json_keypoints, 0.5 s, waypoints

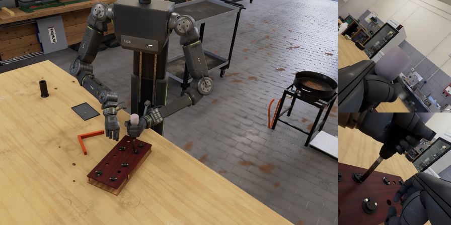R 508 17 849, 22 12 -97, 84 49 25, 3, tips 14 28 91, 15 51 92, 5 37 62, -8 34 56, -18 32 50. L 538 58 958, 50 -86 7, -86 -50 -12, 0, tips 29 -55 86, 17 -31 58, 5 -29 58, -7 -26 55, -18 -25 53. Base. Camera 1541 431 1787, -81 -14 -57, -22 97 8
{"right": {"points": [480.9, 2.1, 965.2, 498.2, 11.6, 846.3, 517.0, 22.5, 852.0], "thumb": [14.2, 28.4, 90.7], "index": [15.0, 50.5, 91.8], "middle": [5.4, 36.6, 62.0], "ring": [-8.4, 33.6, 55.6], "little": [-17.7, 32.5, 49.7]}, "left": {"points": [477.9, 161.8, 949.7, 529.2, 53.2, 956.9, 546.3, 63.2, 959.3], "thumb": [29.3, -54.7, 85.8], "index": [16.9, -30.6, 58.5], "middle": [4.7, -29.0, 58.3], "ring": [-7.5, -25.5, 55.3], "little": [-17.9, -24.7, 53.1]}, "base": [0.0, 0.0, 0.000]}

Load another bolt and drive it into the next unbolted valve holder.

{"right": {"points": [480.9, 1.9, 965.2, 498.0, 11.4, 846.3, 517.1, 22.5, 852.1], "thumb": [14.0, 27.9, 90.5], "index": [14.7, 50.3, 91.7], "middle": [5.3, 36.7, 61.7], "ring": [-8.4, 33.6, 55.8], "little": [-17.4, 32.5, 49.4]}, "left": {"points": [477.7, 159.6, 945.6, 529.1, 50.9, 952.1, 546.2, 60.9, 954.5], "thumb": [28.4, -54.9, 85.0], "index": [18.1, -39.5, 46.5], "middle": [4.5, -37.2, 48.1], "ring": [-8.5, -34.5, 43.7], "little": [-17.9, -32.9, 38.2]}, "base": [0.1, -0.1, 0.000]}
